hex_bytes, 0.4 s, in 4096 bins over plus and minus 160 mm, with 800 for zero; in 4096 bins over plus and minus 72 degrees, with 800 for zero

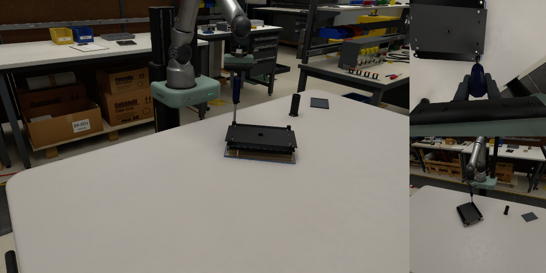R 133 351 1140, -1 100 1, -100 -1 3, 29. Base. Camera 576, 0 46 89, 100 -1 0

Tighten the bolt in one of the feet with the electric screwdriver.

80280080A800800800FF8800800800
